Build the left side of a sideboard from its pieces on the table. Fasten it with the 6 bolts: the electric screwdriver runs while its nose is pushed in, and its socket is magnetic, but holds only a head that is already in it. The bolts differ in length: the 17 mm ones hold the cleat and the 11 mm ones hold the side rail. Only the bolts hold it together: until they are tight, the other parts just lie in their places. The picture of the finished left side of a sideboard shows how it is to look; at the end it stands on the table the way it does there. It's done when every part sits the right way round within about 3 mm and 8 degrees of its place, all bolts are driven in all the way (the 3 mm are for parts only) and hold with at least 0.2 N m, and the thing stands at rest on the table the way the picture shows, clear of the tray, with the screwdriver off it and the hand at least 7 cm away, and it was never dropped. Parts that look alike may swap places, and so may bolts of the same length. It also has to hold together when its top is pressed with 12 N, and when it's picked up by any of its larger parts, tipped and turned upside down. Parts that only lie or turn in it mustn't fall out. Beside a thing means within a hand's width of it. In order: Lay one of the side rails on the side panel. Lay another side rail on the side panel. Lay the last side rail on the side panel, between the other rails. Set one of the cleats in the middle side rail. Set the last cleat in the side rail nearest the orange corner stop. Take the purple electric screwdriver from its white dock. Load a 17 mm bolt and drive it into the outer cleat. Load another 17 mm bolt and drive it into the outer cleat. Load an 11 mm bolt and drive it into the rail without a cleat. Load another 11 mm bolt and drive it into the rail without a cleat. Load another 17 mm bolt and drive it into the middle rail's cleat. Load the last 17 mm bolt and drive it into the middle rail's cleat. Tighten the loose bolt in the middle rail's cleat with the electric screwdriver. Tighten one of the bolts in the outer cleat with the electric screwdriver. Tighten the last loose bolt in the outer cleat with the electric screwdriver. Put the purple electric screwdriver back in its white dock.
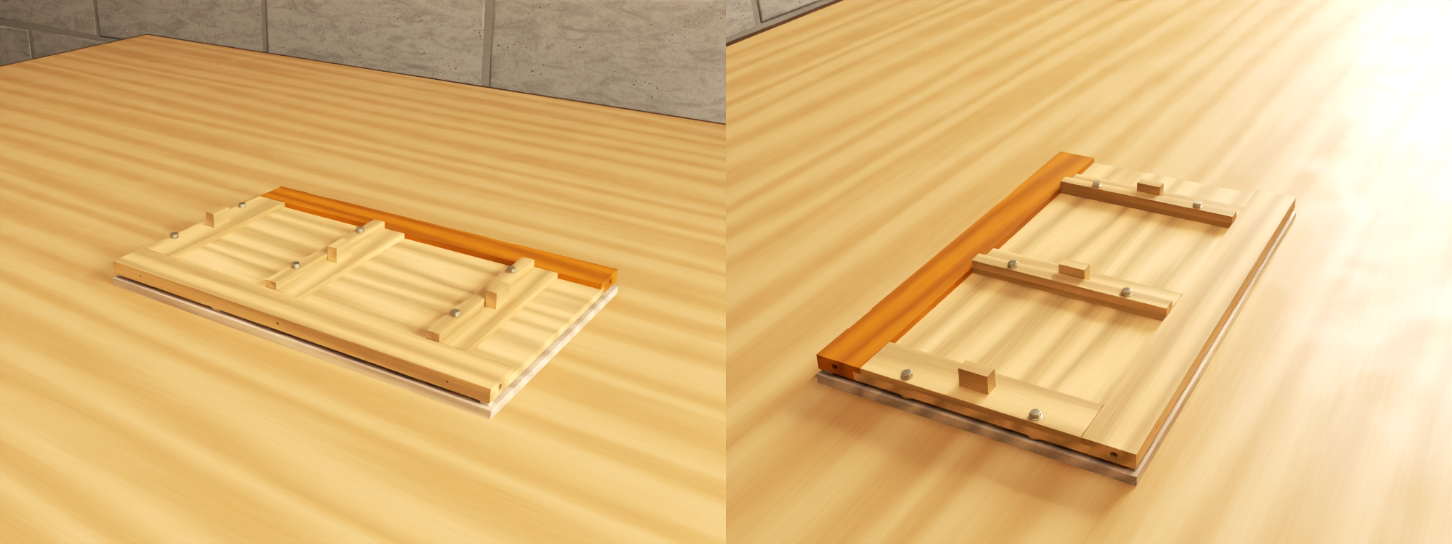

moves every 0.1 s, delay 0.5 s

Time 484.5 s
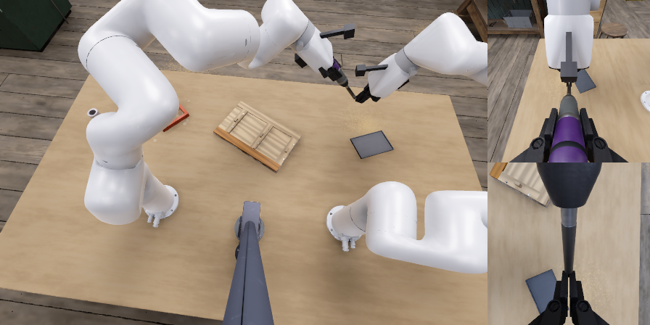C566 R600650378470595503512500599002e641580271 L568624382577563491488500401029e456564307

hold
L504504497
hold
hold
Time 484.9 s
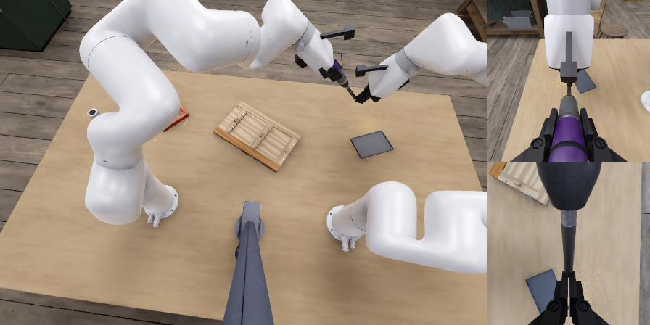C566 R600650377470595503512500599002e640580271 L569624382577563491488500401029e457564307

L503503497
hold
hold
L502500498
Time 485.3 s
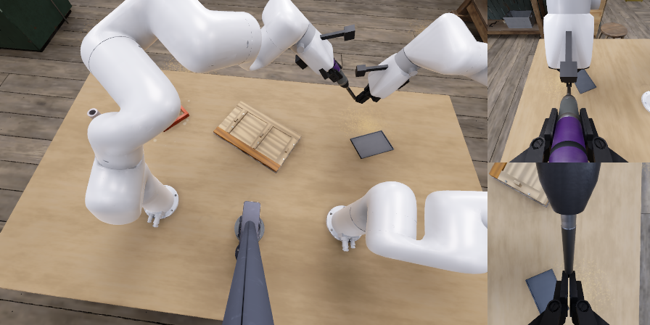C566 R600650377470595503512500599002e640580271 L569625381577563491488500401029e457564307

L500498499
L499497500
L499497500
L500497500
